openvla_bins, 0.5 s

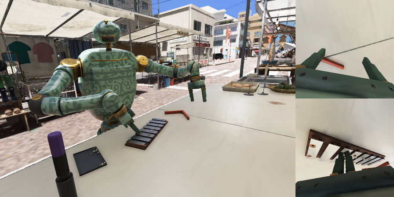R -52 159 746, 56 74 37, -32 -22 92, 6. L 323 8 975, 17 98 8, 38 1 -93, 105. Base. Camera 374, -5 -97 -25

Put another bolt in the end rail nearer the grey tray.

129 127 128 128 128 128 49 128 128 128 128 128 128 242 128 128 128
